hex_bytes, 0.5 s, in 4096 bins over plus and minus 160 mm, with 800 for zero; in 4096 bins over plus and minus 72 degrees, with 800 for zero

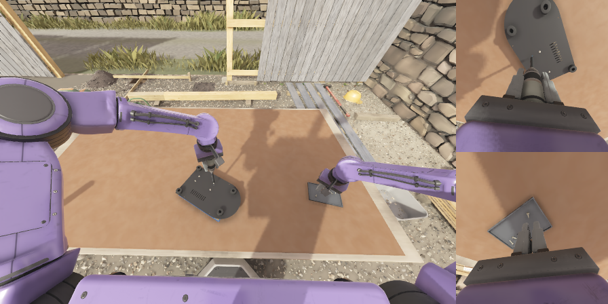R 426 657 323, 2 99 12, -79 -6 62, 9. L -69 528 363, 1 100 -1, -95 0 -32, 34. Base. Camera 717, 0 77 64, 100 0 0

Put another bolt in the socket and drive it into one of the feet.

81C7E38F481D7C47EAE61800800800800800800E4E800800800
